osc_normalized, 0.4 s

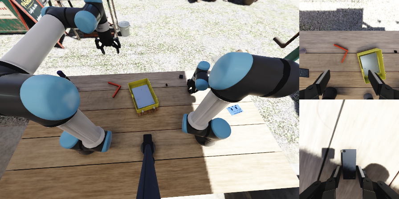R 448 -400 32, 0 0 -100, -93 -37 0, 41. L 568 213 356, -1 0 -100, 0 -100 0, 85. Camera -94 -4 847, 50 -3 -87, -6 -100 0

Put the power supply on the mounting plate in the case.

[0.000, 0.000, 0.000, 0.000, 0.000, 0.000, 0.97, 0.000, 0.000, 0.000, 0.000, 0.000, 0.000, -1.00]
